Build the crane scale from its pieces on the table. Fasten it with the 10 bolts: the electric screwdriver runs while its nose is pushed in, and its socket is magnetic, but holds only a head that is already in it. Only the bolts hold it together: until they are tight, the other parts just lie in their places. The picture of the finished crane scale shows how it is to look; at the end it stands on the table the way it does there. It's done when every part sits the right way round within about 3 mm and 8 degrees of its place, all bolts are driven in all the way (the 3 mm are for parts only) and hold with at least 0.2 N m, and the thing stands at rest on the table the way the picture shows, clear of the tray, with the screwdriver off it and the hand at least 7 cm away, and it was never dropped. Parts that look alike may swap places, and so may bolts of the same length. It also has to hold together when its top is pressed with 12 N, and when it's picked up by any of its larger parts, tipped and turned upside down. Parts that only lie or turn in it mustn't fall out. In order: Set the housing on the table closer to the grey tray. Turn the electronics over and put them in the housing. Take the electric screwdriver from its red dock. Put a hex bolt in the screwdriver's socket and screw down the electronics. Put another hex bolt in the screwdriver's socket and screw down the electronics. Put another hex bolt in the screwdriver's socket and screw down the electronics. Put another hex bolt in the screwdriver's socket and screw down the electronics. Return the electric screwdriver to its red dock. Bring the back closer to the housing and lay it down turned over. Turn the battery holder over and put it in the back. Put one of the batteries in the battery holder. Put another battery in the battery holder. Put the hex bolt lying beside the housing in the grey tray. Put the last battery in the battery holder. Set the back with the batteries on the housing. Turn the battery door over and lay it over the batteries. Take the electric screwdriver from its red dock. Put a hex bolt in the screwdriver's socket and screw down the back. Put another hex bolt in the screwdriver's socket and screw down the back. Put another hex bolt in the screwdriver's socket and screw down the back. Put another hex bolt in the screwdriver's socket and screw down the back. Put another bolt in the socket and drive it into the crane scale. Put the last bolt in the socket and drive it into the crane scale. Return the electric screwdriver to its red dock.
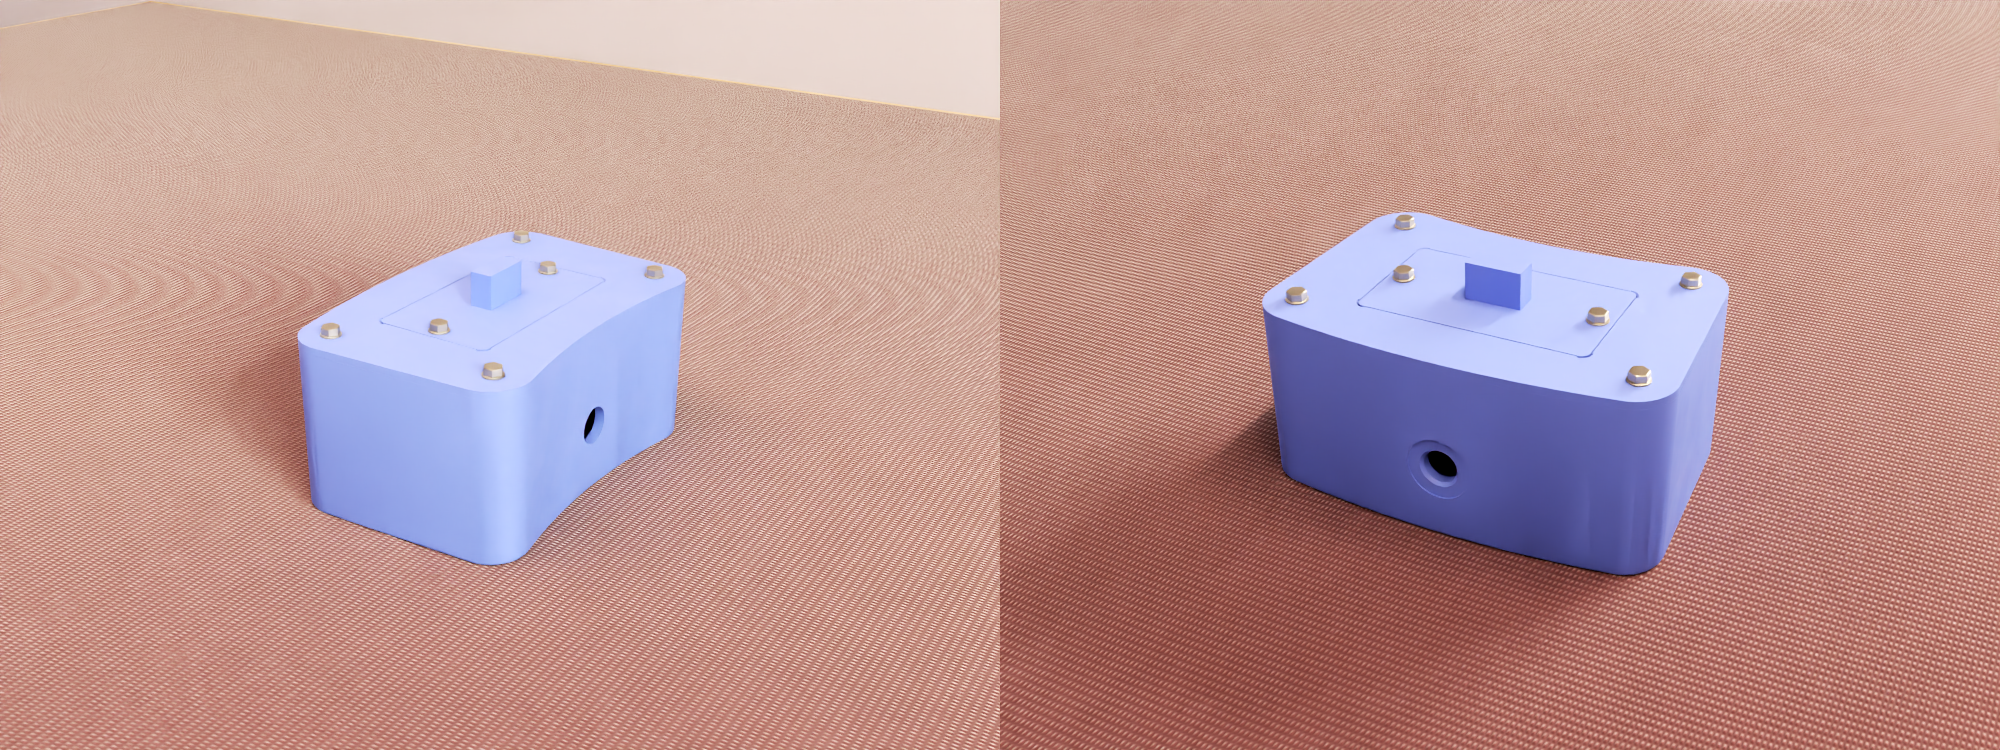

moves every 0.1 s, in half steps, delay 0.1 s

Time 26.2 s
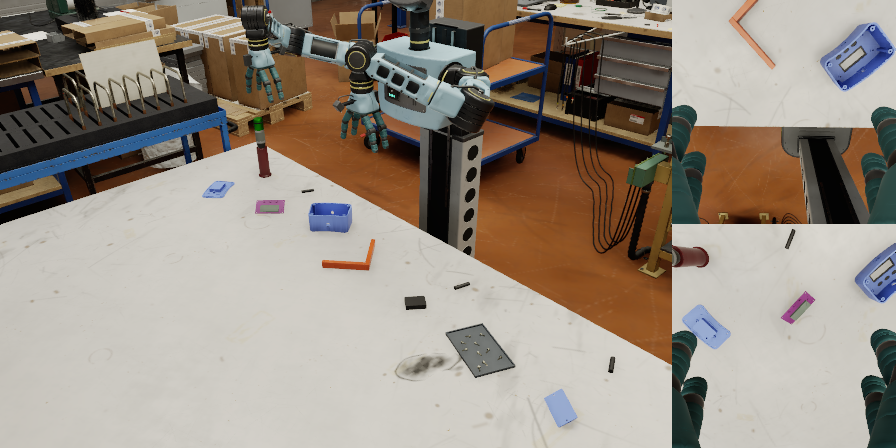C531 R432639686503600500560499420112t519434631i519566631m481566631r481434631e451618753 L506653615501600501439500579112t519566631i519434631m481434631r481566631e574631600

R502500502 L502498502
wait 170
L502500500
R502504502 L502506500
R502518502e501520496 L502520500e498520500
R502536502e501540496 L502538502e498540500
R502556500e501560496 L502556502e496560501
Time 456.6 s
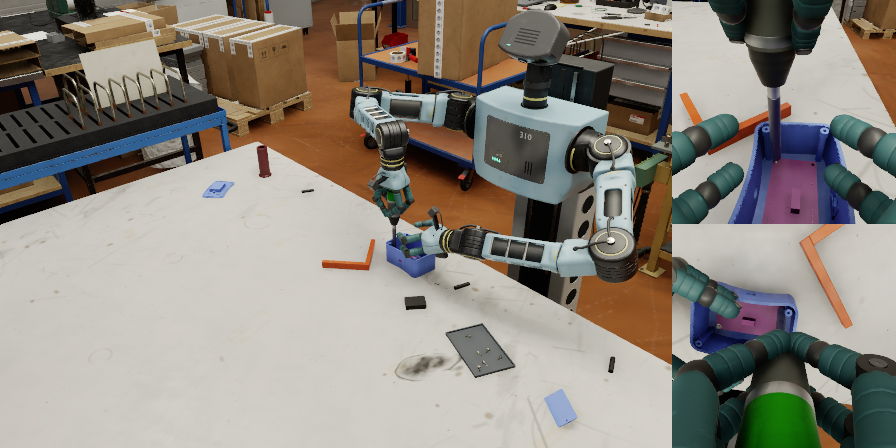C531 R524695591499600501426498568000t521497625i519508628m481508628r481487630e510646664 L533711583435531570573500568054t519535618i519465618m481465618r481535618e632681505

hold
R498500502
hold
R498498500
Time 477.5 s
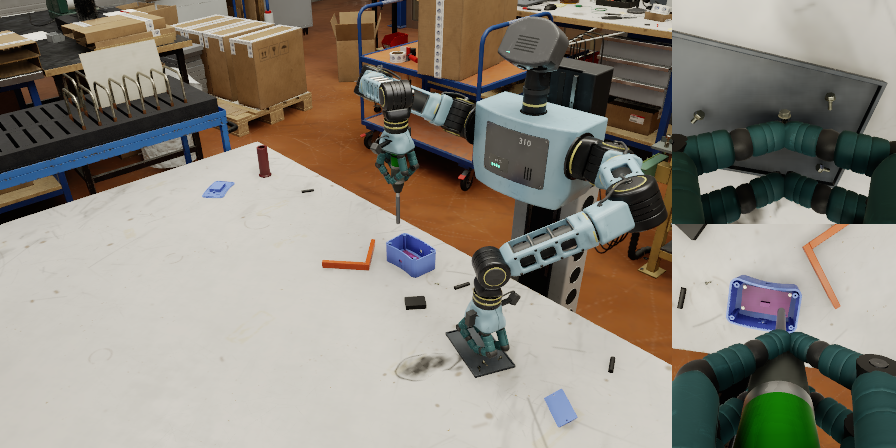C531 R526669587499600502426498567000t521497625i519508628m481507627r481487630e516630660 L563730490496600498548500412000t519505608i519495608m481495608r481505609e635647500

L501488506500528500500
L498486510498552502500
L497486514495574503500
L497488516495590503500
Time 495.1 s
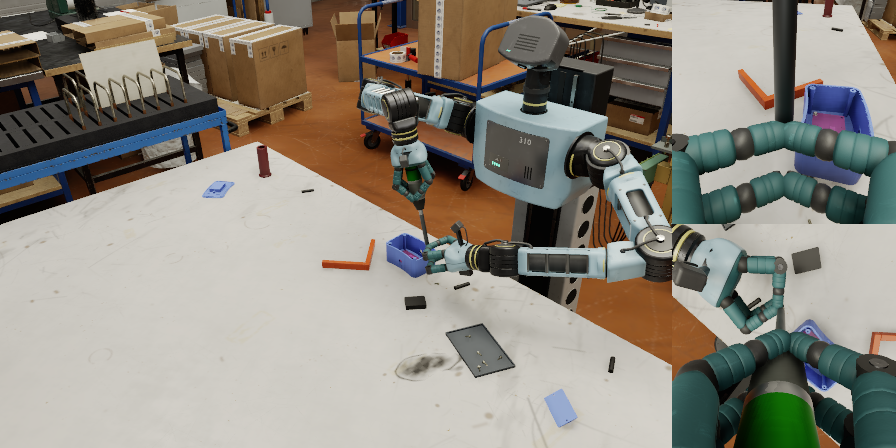C531 R535668562515598485405519523000t521497625i519508628m481507627r481487630e516633642 L541708556430531564567500574000t519504608i519496609m481495609r481505609e653678501

R503496505514580489500e507484505 Lm500510493r500490493
R503496505512568490500
R503496505507546493500
R502496502
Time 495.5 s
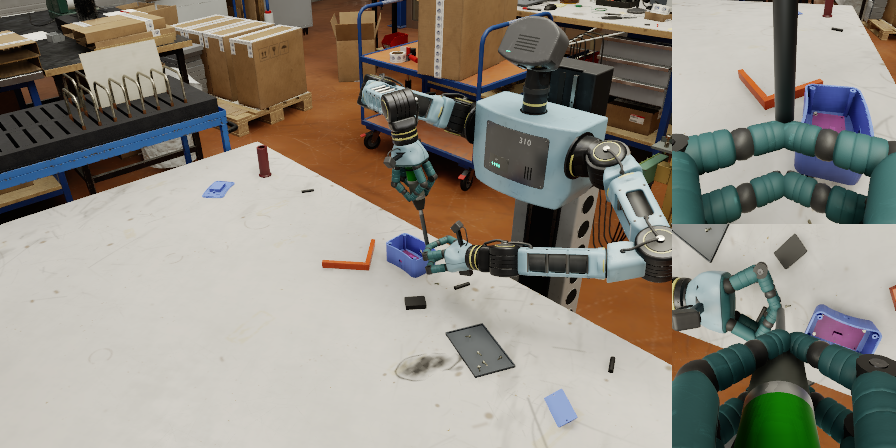C531 R536668562516598486422521558000t521497625i519508628m481507627r481487630e517631643 L541708556430531564567500574000t519504608i519496609m481495609r481505609e653678500

Lr500490492
hold
L502500502
hold
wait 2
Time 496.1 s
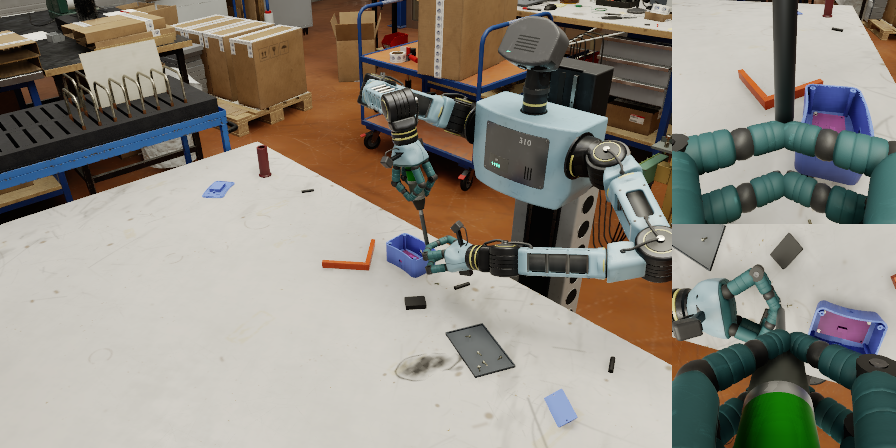C531 R536668562516598486428521566000t521497625i519508628m481507627r481487630e517631644 L541708556430531564567500574000t519504608i519496609m481495609r481505609e653678500

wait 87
Lt500497498i500504497m500505496r500495496
Lt500500499i500500499m500500501r500499500
Lt500502500i500498500m500498500r500502500
Lt500505500i500495500m500496500r500504500
Lt500507501i500492500m500495499r500506499
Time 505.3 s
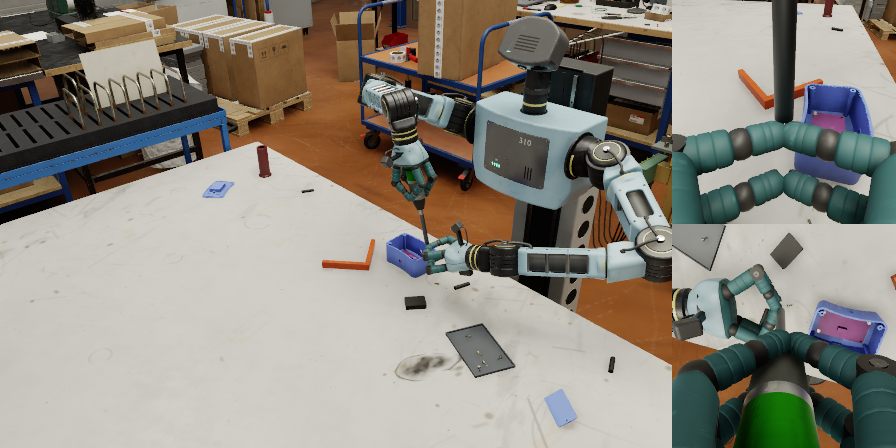C531 R536668562516598486428521566000t521497625i519508628m481507627r481487630e517631643 L541708556430531564567500574000t519505608i519495609m481493610r481506610e653678500

Li500494500
hold
hold
hold
hold
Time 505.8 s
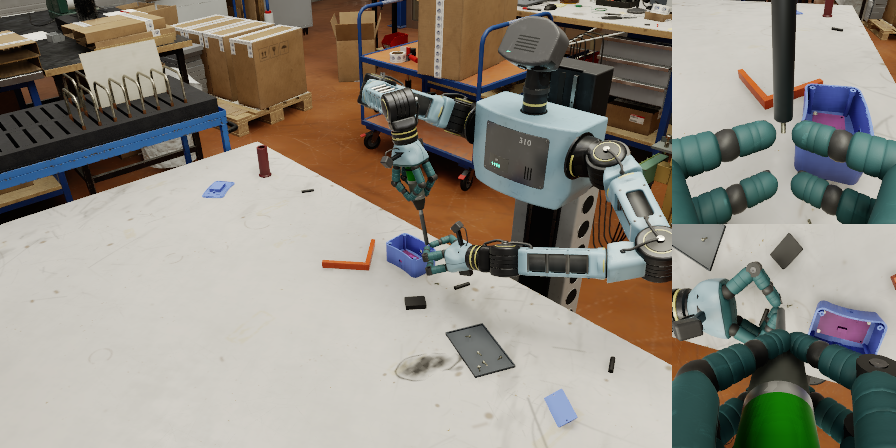C531 R536668562516598486428521566000t521497625i519508628m481507627r481487630e517631644 L541708556430531564567500574008t519512609i519488609m481488609r481512609e653678500

R500494508
R499486514502500502500
R495490534503500505500 Lt500512500i500489500m500488500r500511500
R491504559508500510500 Lt500522507i500478508m500477508r500522508
R488520585512500512500 L500500512500502500500t500521508i500479508m500478508r500521508
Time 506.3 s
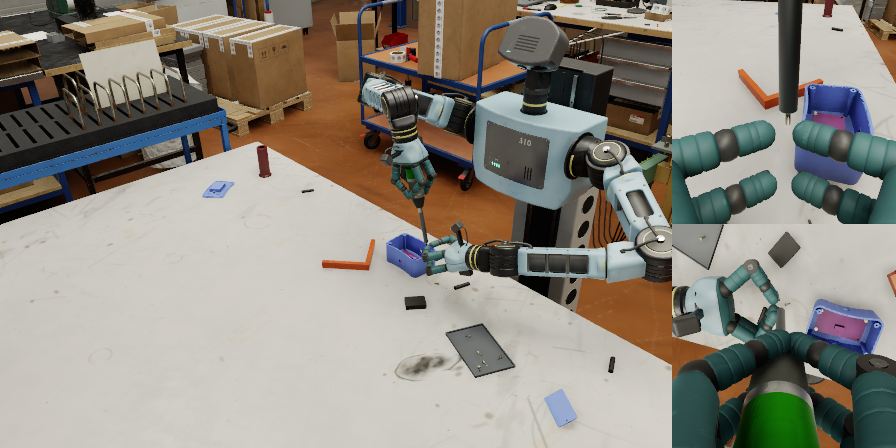C531 R536667564515598486428520566000t521497625i519508628m481507627r481487630e517630645 L541708556430531564567500574012t519514609i519486609m481486609r481514609e653678500

R488534606513500515500 L494498531500506500500i500485507
R490540616515500515500 L490498551500508500500i500493503
R488544624517500518500e491510588 L487498567500512500500
R488548614517500516500 L488500573500512500500
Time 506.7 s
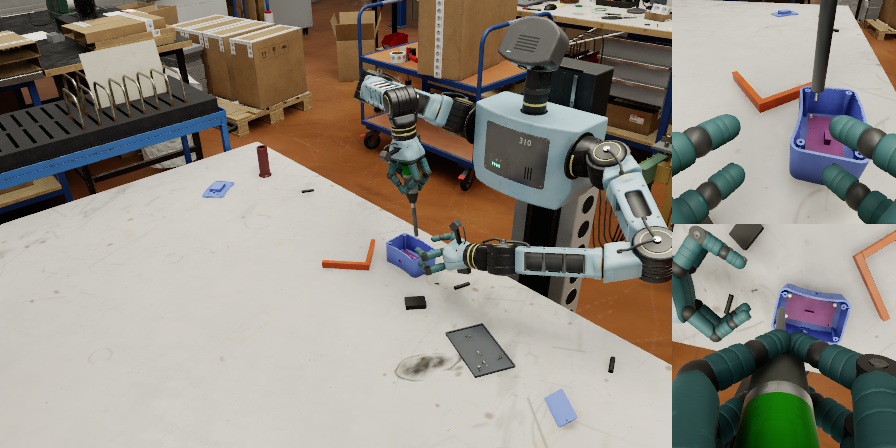C531 R534672579507599492427510567000t521497625i519508628m481507627r481487630e515631656 L541708560431531566569500572053t519535617i519466617m481466617r481534617e650678501

R488554593514500513500 L487504577500510500500
R492562564 L487510579500508500500
R495570536 L484516581
R499570514 L485520579
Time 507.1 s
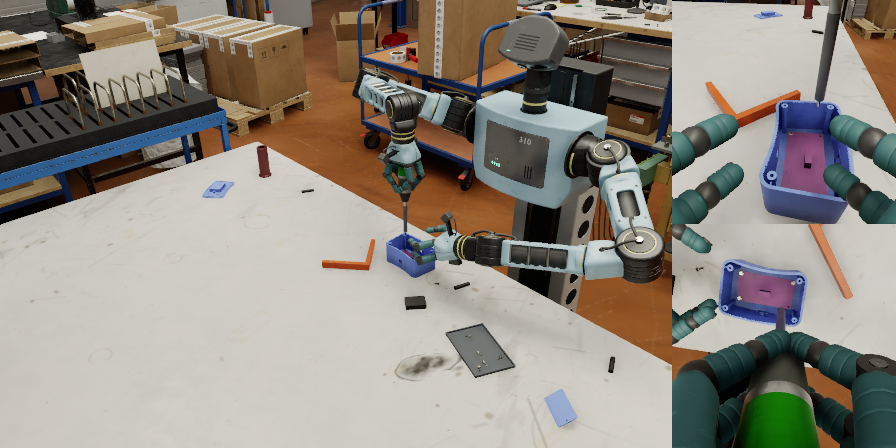C531 R531681595499600499427500568000t521497625i519508628m481507627r481487630e514634668 L538708572435531570573499568054t519535617i519465618m481465617r481535617e642679501

R503568505 L486518573
R506552501 L491512555
R506530501 L497506534
R504512501m500473481
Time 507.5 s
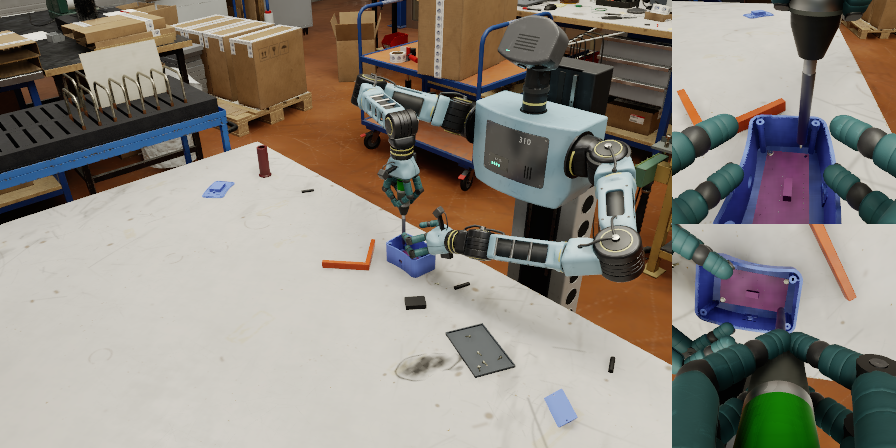C531 R531692596499600501426499568000t521497625i519508628m481507627r481487630e513639669 L536712583436531570574499567054t519535617i519465618m481465617r481535617e633678503

hold
Rr500535477 L502498502
hold
hold
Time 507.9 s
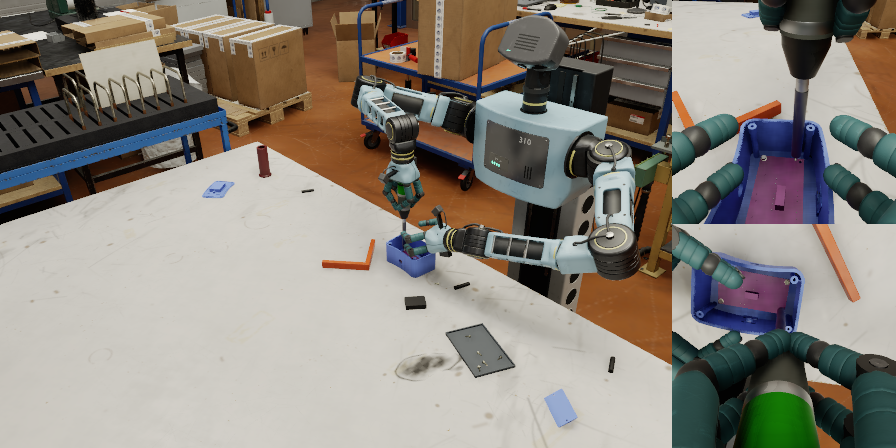C531 R531694596499600501426499568000t521497625i519508628m481507627r481487630e513640669 L535712585436531570574499567054t519535617i519465618m481465617r481535617e631677503

hold
hold
hold
hold
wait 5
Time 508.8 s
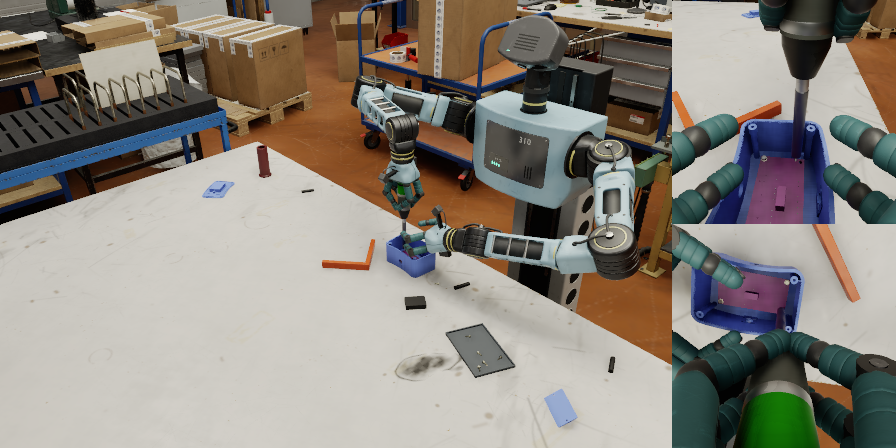C531 R531694596499600501426499568000t521497625i519508628m481507627r481487630e513640669 L535712585436531570574499567054t519535617i519465618m481465617r481535617e631677503

hold
hold
hold
hold
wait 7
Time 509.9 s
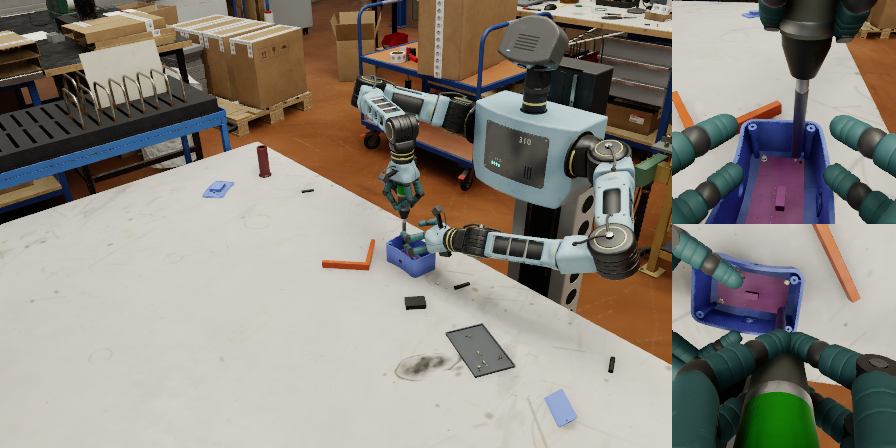C531 R531694596499600501426499568000t521497625i519508628m481507627r481487630e513640669 L535712585436531570574499567054t519535617i519465618m481465617r481535617e631677503

hold
R504498503
R505500505
R507502507
R507504507
R507506505
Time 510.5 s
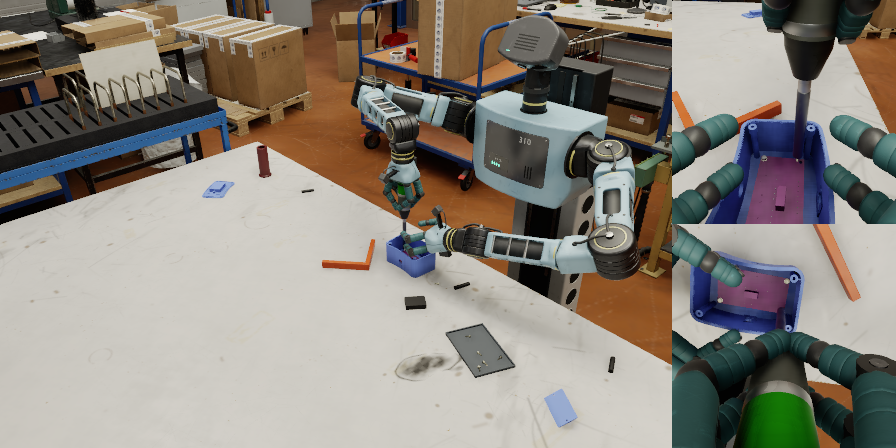C531 R532694597499600501427499568000t521497625i519508628m481507627r481487630e513640670 L535712585436531570574499567054t519535617i519465618m481465617r481535617e631677503

R506506503
R504506501
R504506501e501496496
R504506501
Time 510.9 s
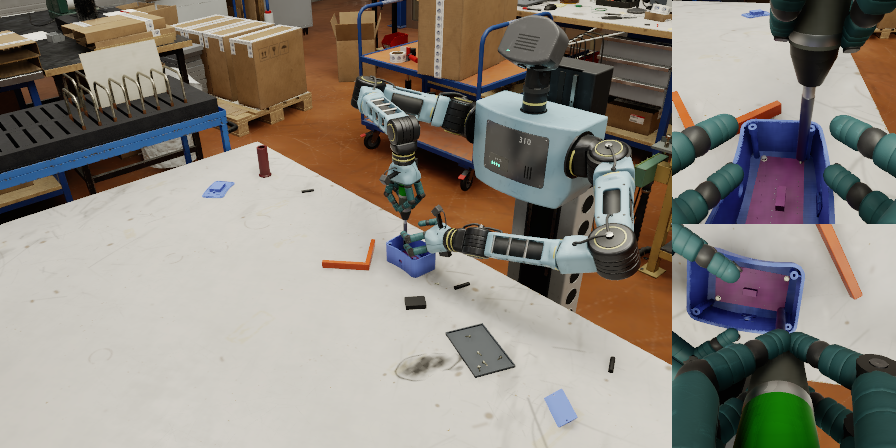C531 R532695597499600501426499568000t521497625i519508628m481507627r481487630e513640670 L535712585436531570574499567054t519535617i519465618m481465617r481535617e631677503

R502506500
R502504502
R502498500
hold
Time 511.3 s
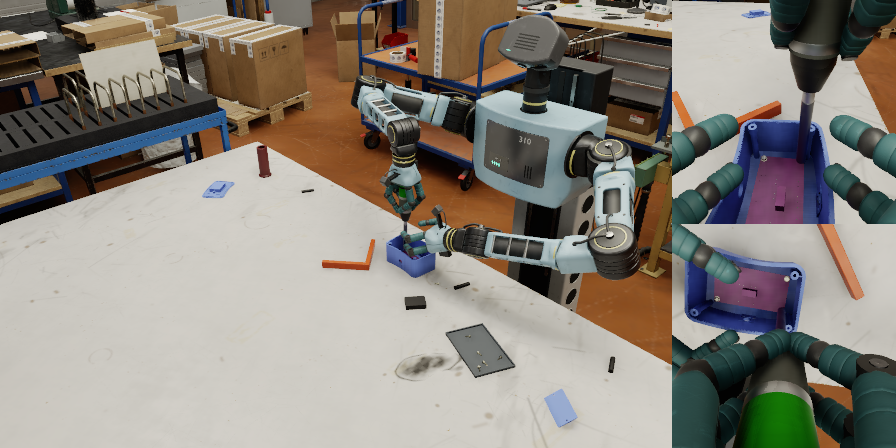C531 R532697597499600501426499568000t521498625i519508628m481507627r481487630e513640670 L535712585436531570574499567054t519535617i519465618m481465617r481535617e631677503

hold
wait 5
R502502500
R502508500
R502514500
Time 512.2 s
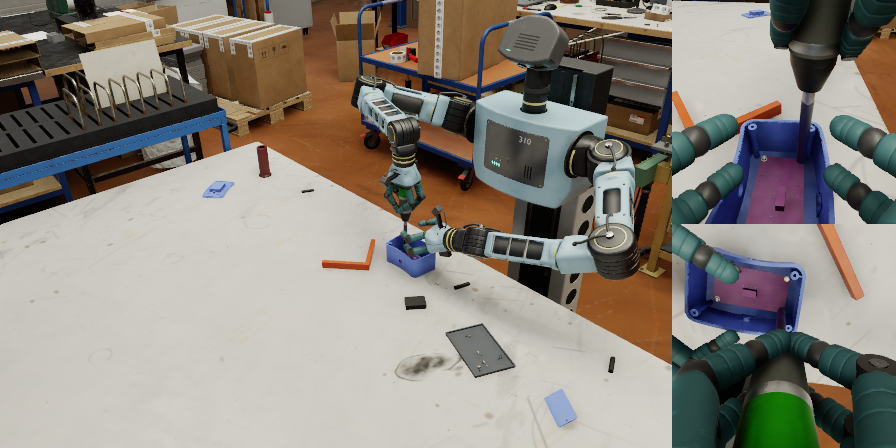C531 R532697597499600501426499568000t521498625i519508628m481507627r481487630e513640670 L535712585436531570574499567054t519535617i519465618m481465617r481535617e631677503

R502518500
R502518500
R502518500
R502520500
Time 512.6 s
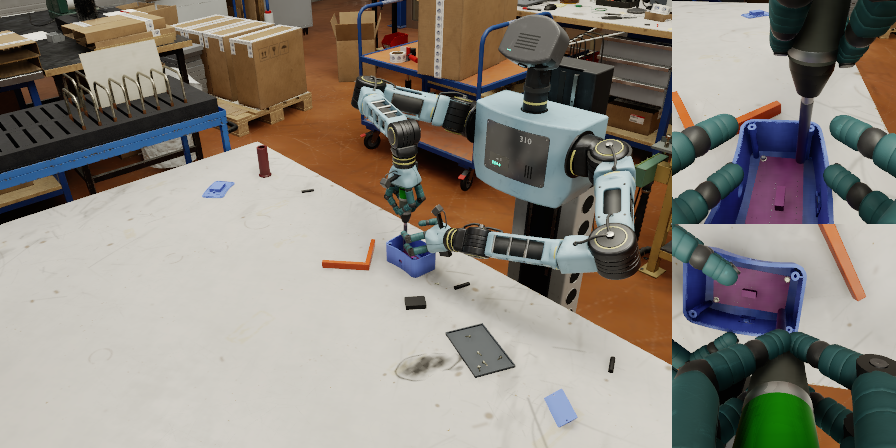C531 R532698597499600501427499568000t521498625i519508628m481507627r481487630e512640670 L536712585436531570574500567054t519535617i519465618m481465617r481535617e631677503

R502522502
R500524502
R500524502
hold
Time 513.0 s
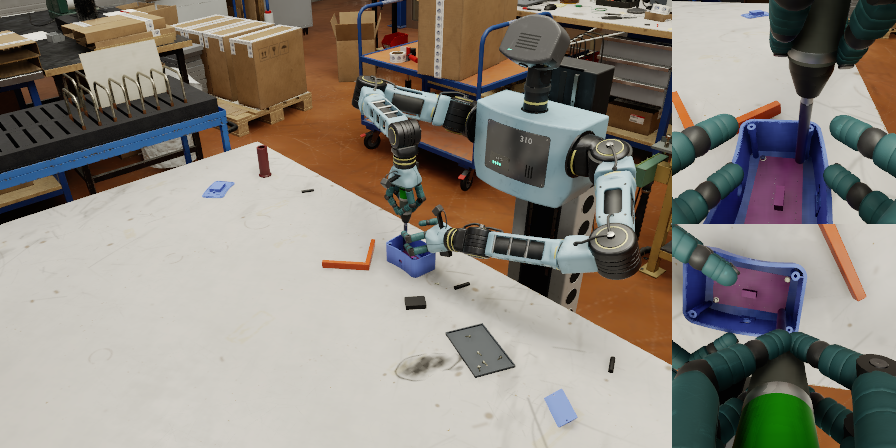C531 R533698597498600500427499568000t521498625i519508628m481507627r481487630e512640670 L536712585436531570574500567054t519535617i519465618m481465617r481535617e631677503

hold
R500526500
hold
hold
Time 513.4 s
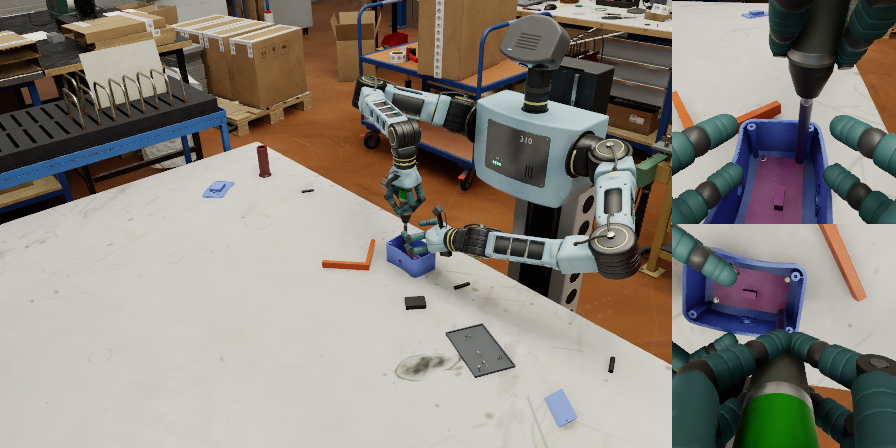C531 R532698597499600500426499568000t521498625i519508628m481507627r481487629e512641670 L536712585436531570574500567054t519535617i519465618m481465617r481535617e631677503

R502524502r500535476
R500524502500500500500
hold
R500524502t497511493m500473480
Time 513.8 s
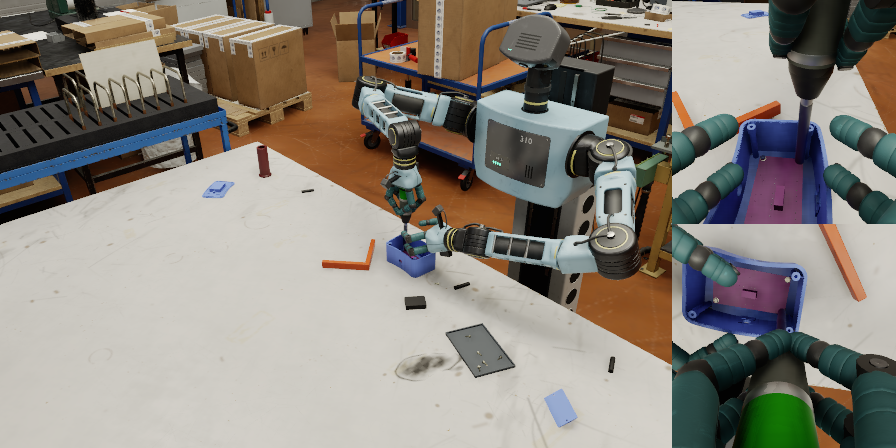C531 R533698597498600501426498568000t521498625i519508628m481507627r481487629e512641670 L536712585436531570574500567054t519535617i519465618m481465617r481535617e631677503

hold
R500526502
Ri500470479
hold
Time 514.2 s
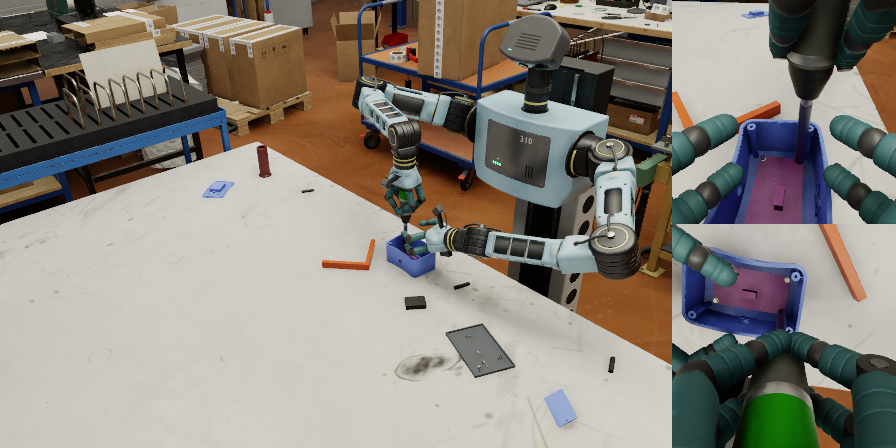C531 R533698597498600501426498568000t521498625i519508628m481507627r481487629e512641670 L536712585436531570574500567054t519535617i519465618m481465617r481535617e631677503

Rm500472480
hold
hold
hold
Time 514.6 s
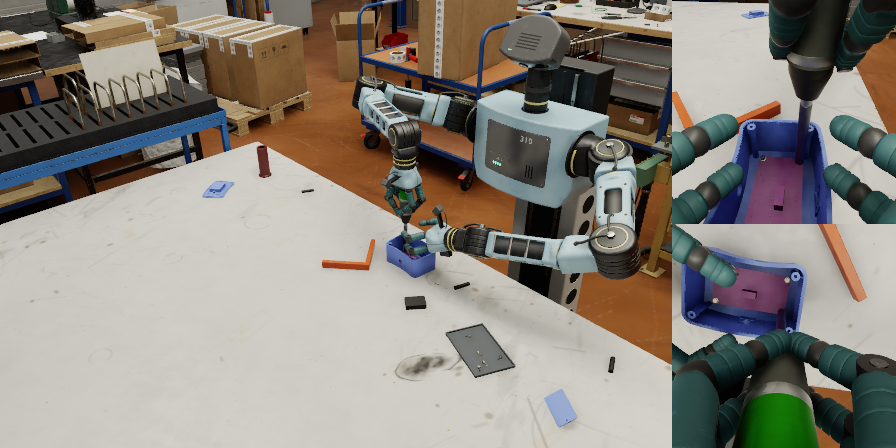C531 R533698597498600501426498568000t521498625i519508628m481507627r481487629e512641670 L536712585436531570574500567054t519535617i519465618m481465617r481535617e631677503

hold
hold
R500526502
hold
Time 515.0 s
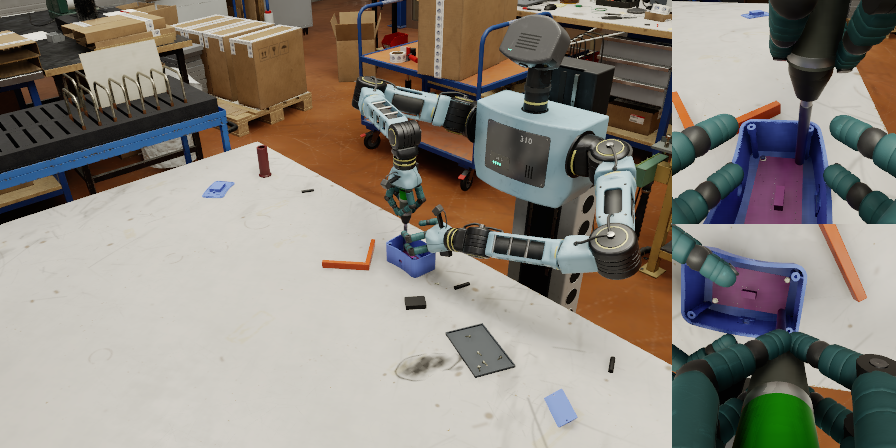C531 R532699597498600501426498568000t521498625i519508628m481507627r481487629e512641670 L536712585436531570574500567054t519535617i519465618m481465617r481535617e631677503

hold
hold
hold
hold
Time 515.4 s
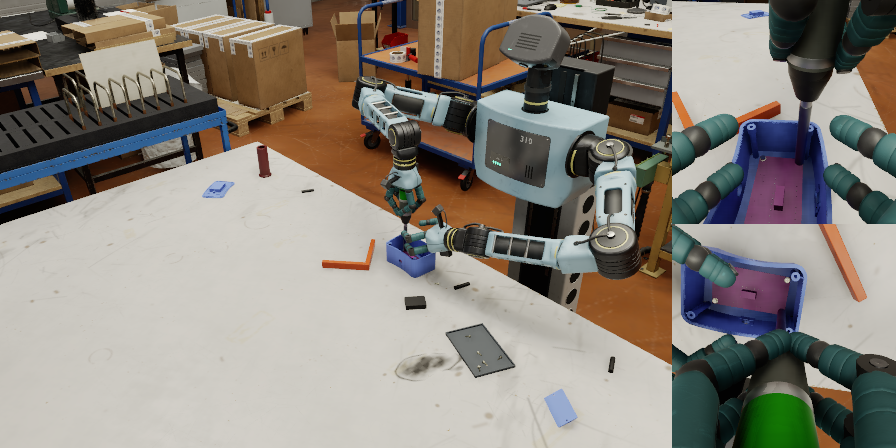C531 R532699597498600500426498568000t521497625i519508627m481507627r481487629e512641670 L536712585436531570574500567054t519535617i519465618m481465617r481535617e631677503

R502526500t497512493r500535476
Rt497512493r500536475
hold
Ri500470478m500471479
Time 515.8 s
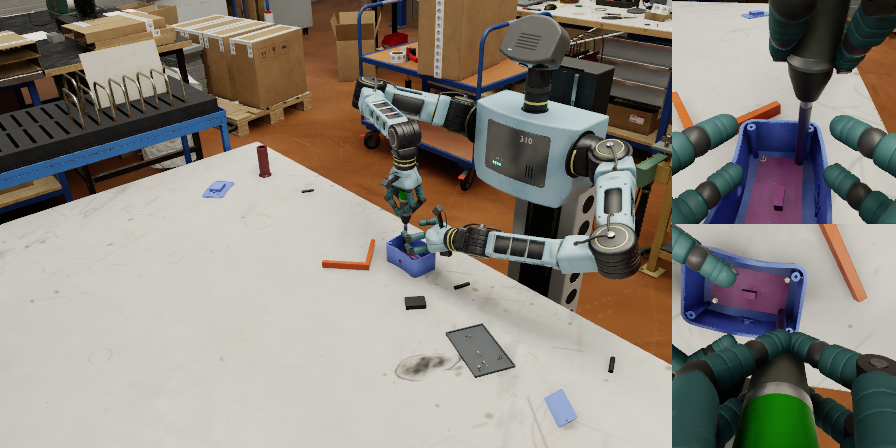C531 R533699597498600501426498568000t521498625i519508627m481507627r481487629e512641669 L536712585436531570574500567054t519535617i519465618m481465617r481535617e631677503

hold
hold
hold
hold
hold
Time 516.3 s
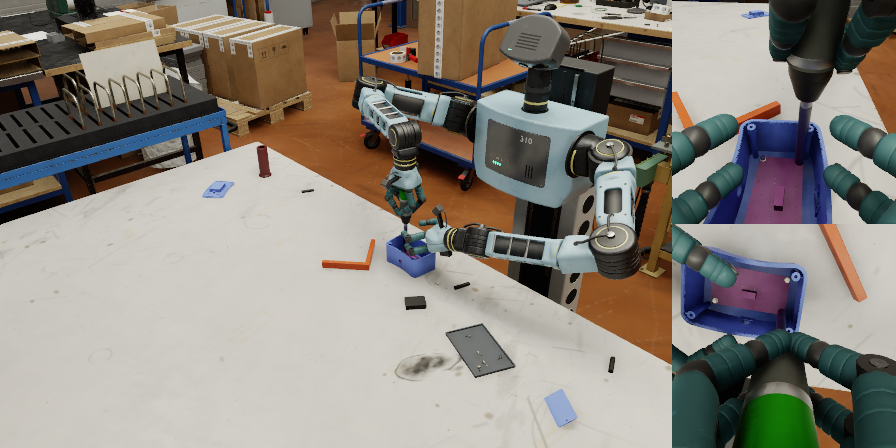C531 R533699597498600501426498568000t521498625i519508627m481507627r481487629e512641669 L536712585436531570574500567054t519535617i519465618m481465617r481535617e631677503

Rm500472480
hold
Re482660486
R500524502 L500500498
R495514503500502498500 L509496487493500495500
R493502505m500471479 L524490472486500487500
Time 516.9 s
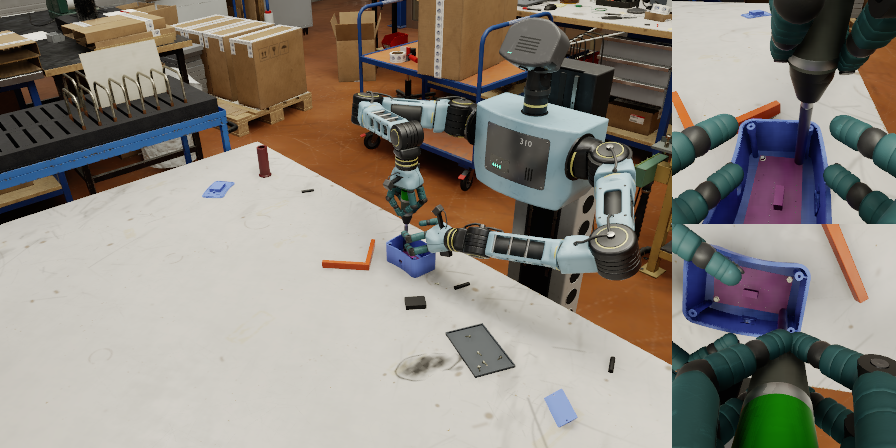C531 R533699597497600501425497567000t522498624i519509627m481507627r481487629e510652668 L536712585436531570574499567054t519535617i519465618m481465617r481535617e631677503

R497496504 L546482452476498477500
R500490502 L564478433466494465500
R502490502i500470479m500472480 L577478419460486456500
R502492502 L583484410455476448500
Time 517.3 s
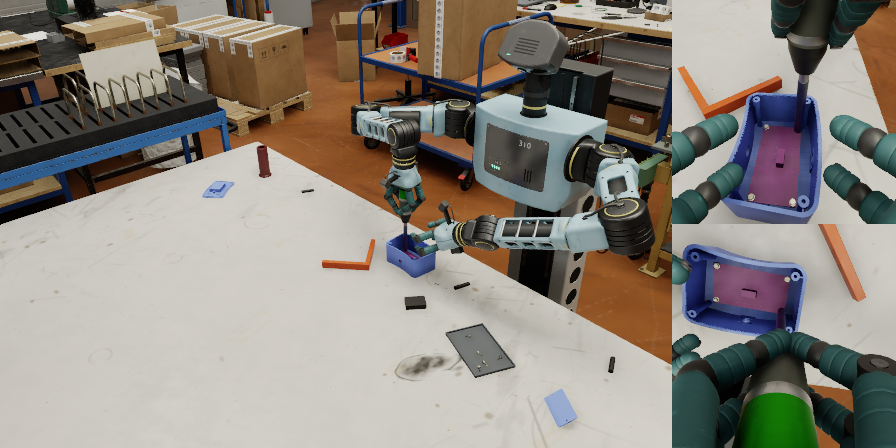C531 R532698597499600501426499567000t522498625i519509627m481507627r481487629e510659667 L543709577440547564573499568054t519535617i519465618m481465617r481535617e633660500

L584492404454470444500e529284573
Rr500535476 L582496404454468444500
R505494495504500503500 L573498416459470451500e527374572
R509492487511500506500t497511493i500471480m500473481e497482463 L560498434465476459500
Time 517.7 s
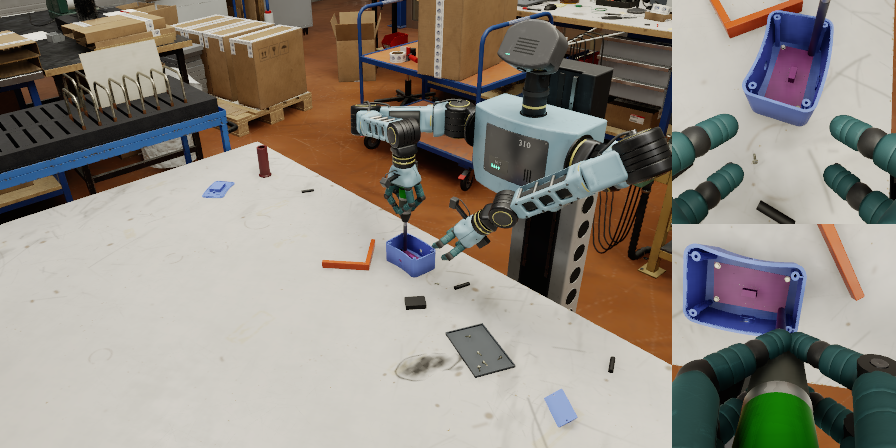C531 R532697597499600501426498568000t522498625i519509627m481507627r481487629e510659667 L556709563450576542561497579054t519535617i519465618m481465617r481535617e638626508

R514494470522500510500e500468425 L539500457475484473500e510458532
R519498457534500515500e506454393
R522506447541500518500e517448371 L510502490493496493500e505504505
R525506446543500521500e530446365
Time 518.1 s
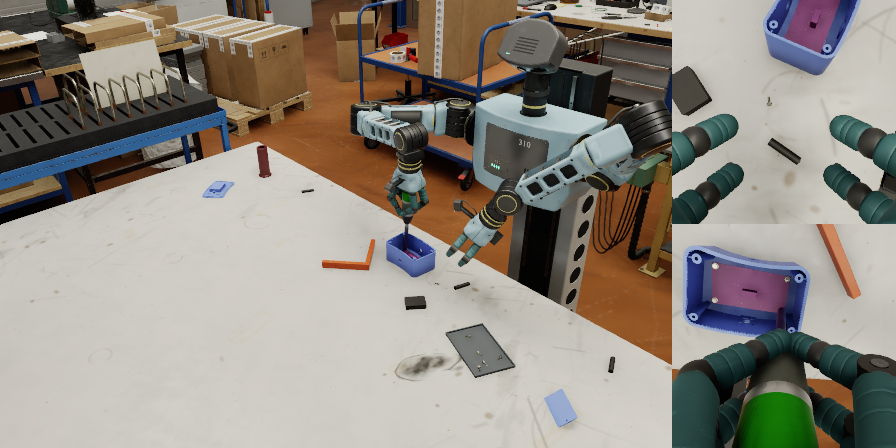C531 R534697593494599514426486566000t522498625i519509627m481507627r481487629e510655657 L562709555459587527554499584054t519535617i519465618m481465617r481535617e641615515

R526510448543500521500r500535477e540448369
R525514454539500520500e548456381
R522510461533500517500e548464401
R518506471524500513500
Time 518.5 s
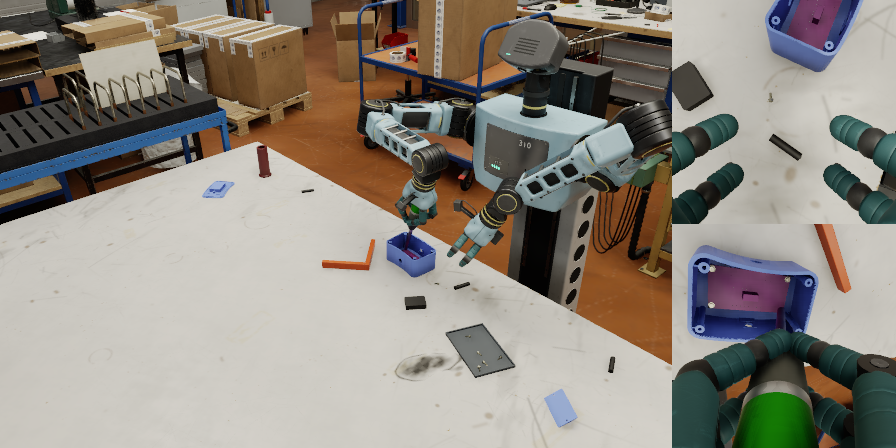C531 R538699585484591538429463560000t522498625i519509627m481507627r481487630e515647636 L562709555459587526553499585054t519535617i519465618m481465617r481535617e641615515

R513486476515500509500e536468450
R510464478e532454470
R506440479496500499500r500535477e528434491
R499424484487500495500e524422515
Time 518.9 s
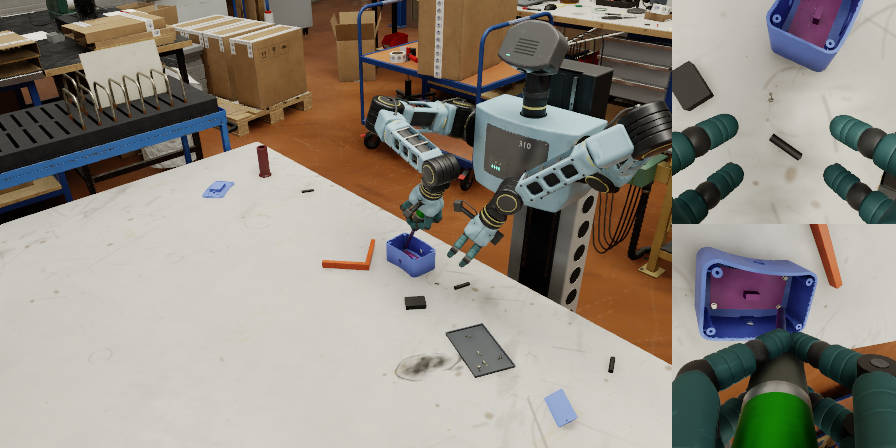C531 R539696580480587546431454556000t522498625i519509627m481506627r481487630e521641626 L562709555459587526554499584054t519535617i519465618m481465617r481535617e641615515

R481414504472500488500i500471481m500474482e508410565
R464410526457500481500e488418614
R451406543445500477500
R443406550443498477500r500534477
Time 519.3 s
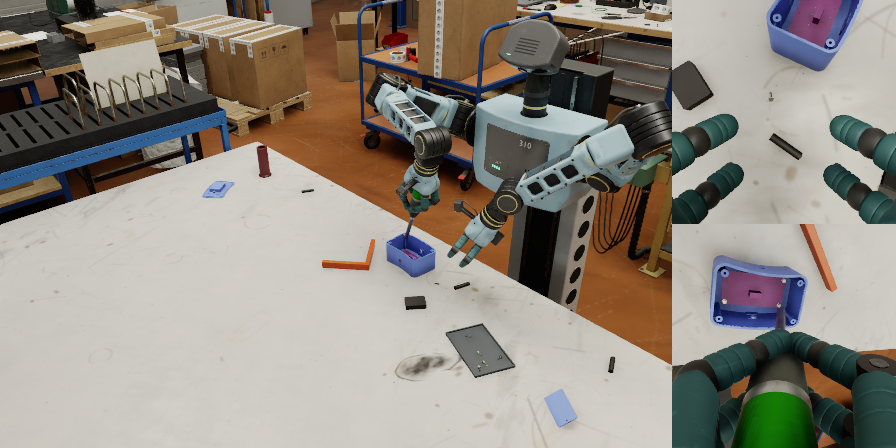C531 R537685580484592535429465561000t522498625i519508628m481506627r481487630e523628633 L562709555459587527554499584054t519535617i519465618m481465617r481535617e641615515

R446416547449498478500t497510494i500472481
R454430536461500482500m500475482
R471454523474500489500r500534478
hold
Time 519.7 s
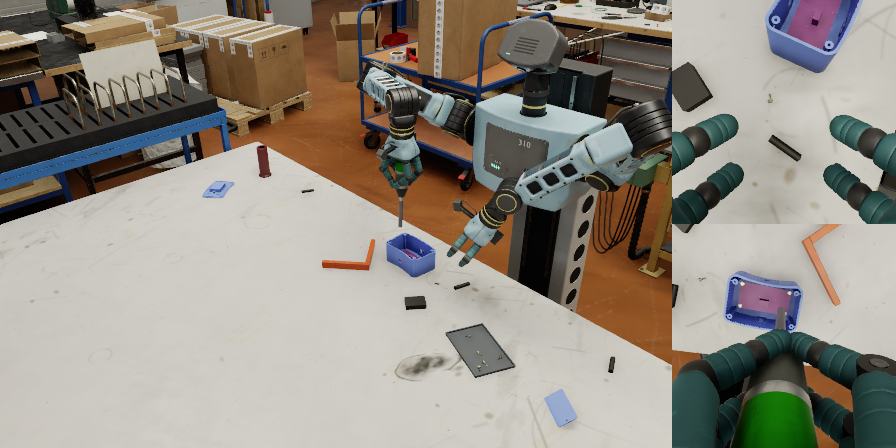C531 R528671587497600504426495567000t522498625i519509628m481506627r481487630e518626657 L562709555459587527554499584054t519535617i519465618m481465617r481535617e641615515

hold
Rm500475483
hold
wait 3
Rr500533478
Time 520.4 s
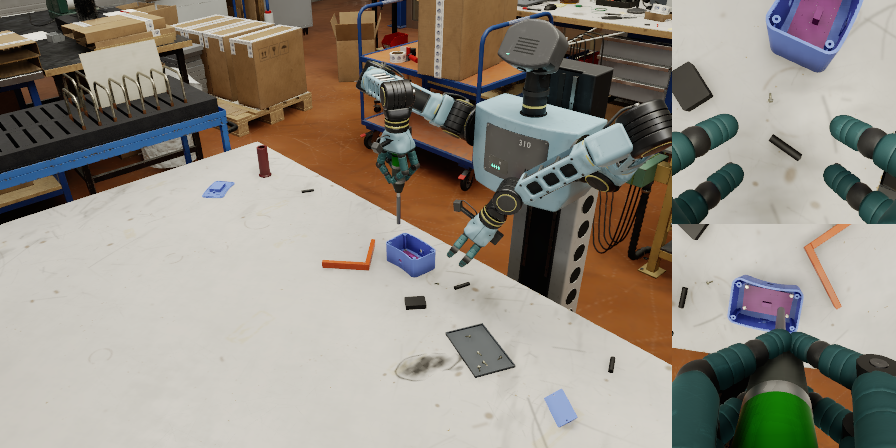C531 R527669588499600501426498567000t522498625i519509628m481506627r481487630e518627661 L562709555459587526554499584054t519535617i519465618m481465617r481535617e641615515

hold
Ri500473482
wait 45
L502490502e507508493
L502472502e521516484
L504456503e535524478
L504448501e539528475
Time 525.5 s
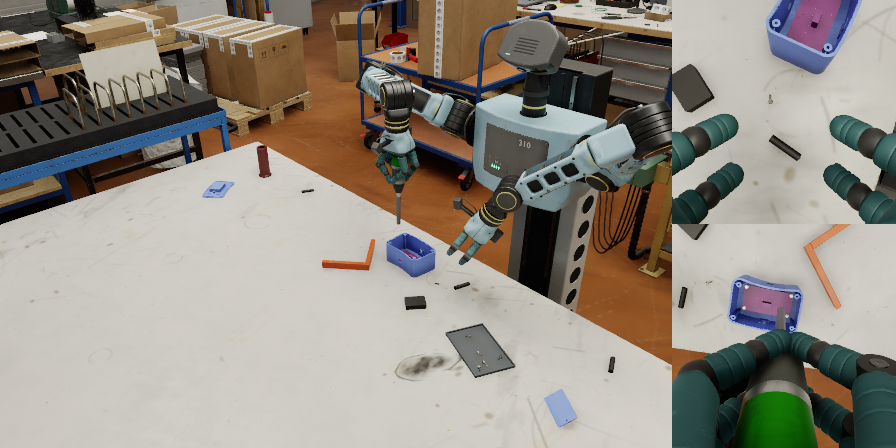C531 R527669588499600501426499567000t522498625i519509628m481506627r481487630e518627661 L562707555459587526554499584054t519535617i519465618m481465617r481535617e642615514

Rm500476483 L504454501
L504470501
hold
hold
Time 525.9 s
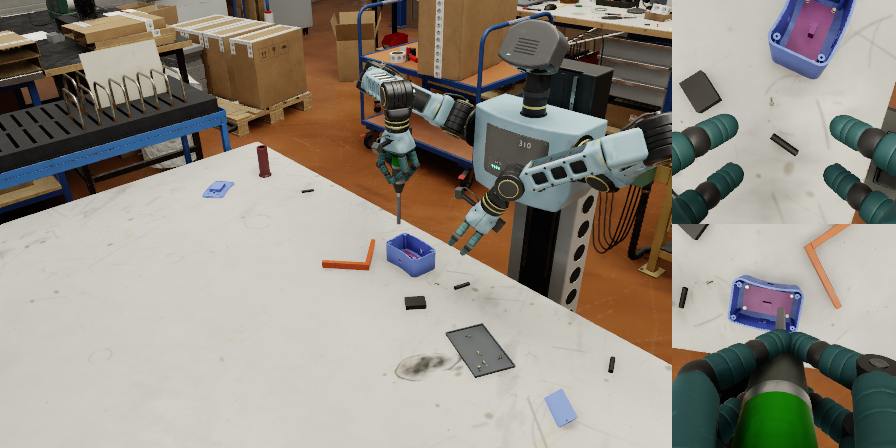C531 R527669588499600501426499567000t522498625i519509628m481506627r481487630e518627661 L562700555459587526553500585054t519535617i519465618m481465617r481535617e648619512

hold
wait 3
B500496500
B499491500
B499484500
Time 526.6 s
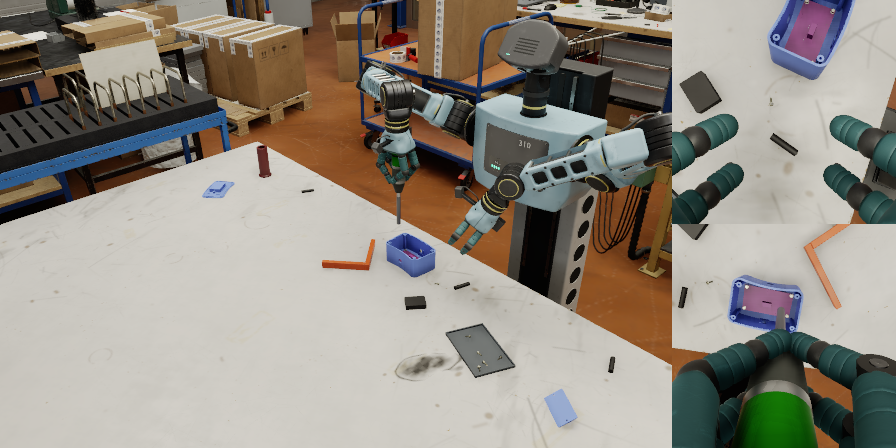C531 R527669588498600501426498567000t522498625i519509628m481506627r481487630e518627662 L562700555459587527554499584054t519535617i519465618m481465617r481535617e648619512

L499498506 B499478500
B498472500
B497466499
B497460499
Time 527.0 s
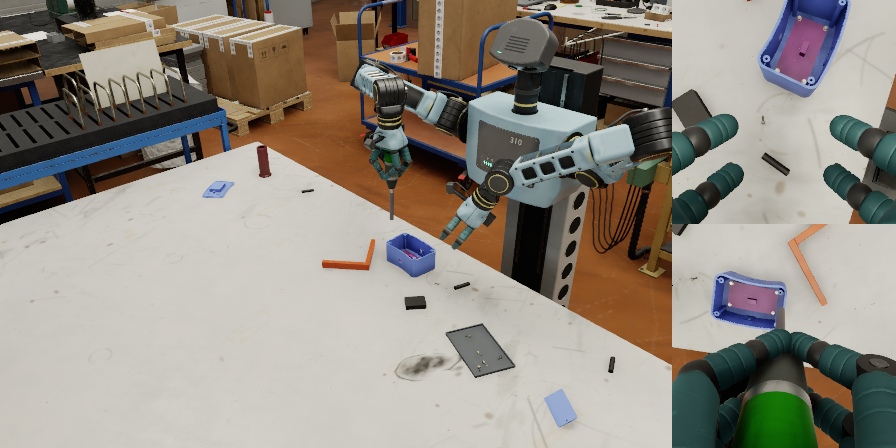C531 R522669595498600501426498567000t522498625i519509628m481506627r481487630e513627669 L557700563459587527554499584054t519535617i519465618m481465617r481535617e643619519

B497455500
B497450500
B497446500
B496442499
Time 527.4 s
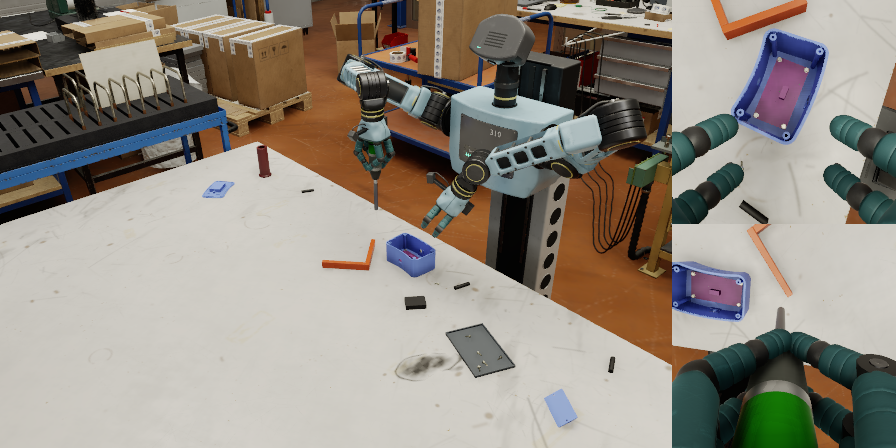C531 R512669611498600501426498567000t522498625i519509628m481506627r481487630e502627685 L547700578459587527554499584054t519535617i519465618m481465617r481535617e633619535

B496438499
B495434499
B495432500
B495430500
